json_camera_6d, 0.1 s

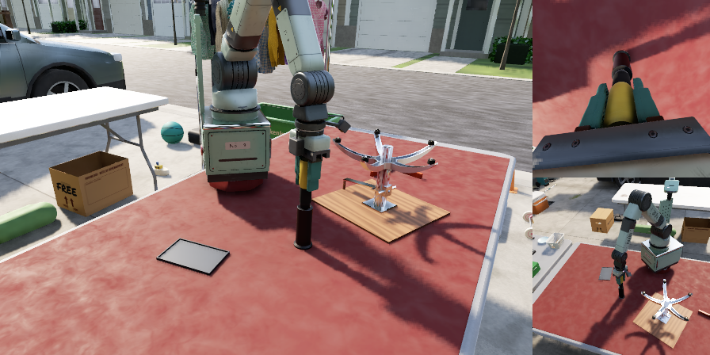R 98 11 917, -1 92 39, 52 34 -79, 35. Camera 548, 1 -92 -40
{"arm": {"position": [0.098, 0.011, 0.917], "rotation": [0.856, -0.194, 0.480, 0.517, 0.340, -0.785], "gripper": 0.035}}

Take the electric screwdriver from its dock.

{"arm": {"position": [0.097, -0.010, 0.907], "rotation": [0.856, -0.192, 0.480, 0.517, 0.339, -0.786], "gripper": 0.000}}
